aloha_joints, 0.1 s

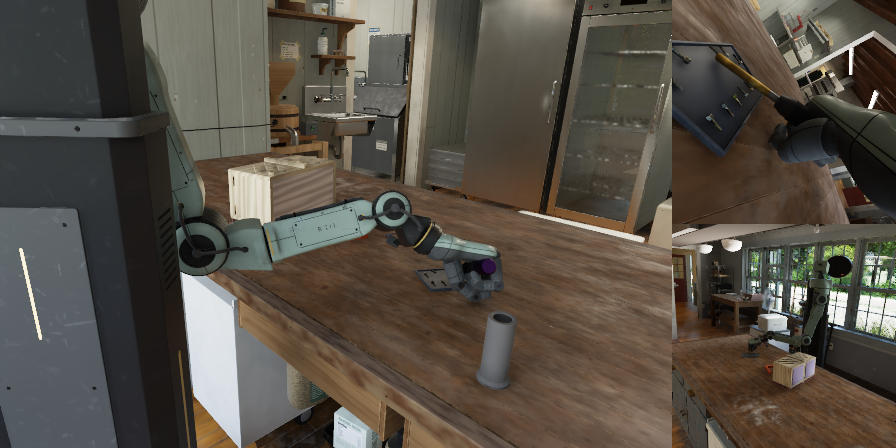R joints 79 10 93 -25 -50 1, 124 -626 7, -36 -32 -87, 19 -94 27, 0, tips 44 76 123, 27 48 79, 7 48 79, -13 44 72. Torso joints 582. Base. Camera -622 -312 425, 95 -3 -32, -3 -100 2
[1.380, 0.172, 1.627, -0.436, -0.876, 0.021, 0.00, 0.044, 0.076, 0.123, 0.027, 0.048, 0.079, 0.007, 0.048, 0.079, -0.013, 0.044, 0.072, 0.582, 0.000, 0.000, 0.000]

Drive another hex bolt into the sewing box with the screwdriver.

[1.388, 0.171, 1.641, -0.425, -0.886, 0.006, 0.00, 0.043, 0.078, 0.121, 0.029, 0.056, 0.070, 0.006, 0.055, 0.070, -0.014, 0.052, 0.066, 0.582, 0.000, 0.000, 0.000]
